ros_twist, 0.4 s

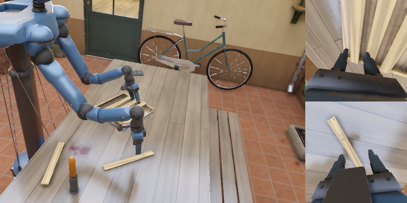R 596 -487 127, 8 -4 -100, 14 -99 5, 68. L 607 32 109, 33 -12 -94, -61 73 -31, 44. Base. Camera 480 -1478 1065, 14 83 -54, 99 -9 12

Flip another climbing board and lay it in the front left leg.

right_twist: {linear: {x: -0.066, y: 0.047, z: -0.143}, angular: {x: 0.06, y: 0.20, z: 0.61}}
right_gripper: {position: 0.068}
left_twist: {linear: {x: 0.010, y: 0.090, z: 0.007}, angular: {x: -0.04, y: -0.12, z: 0.16}}
left_gripper: {position: 0.044}
cmd_vel: {linear: {x: 0.000, y: 0.000}, angular: {z: 0.000}}
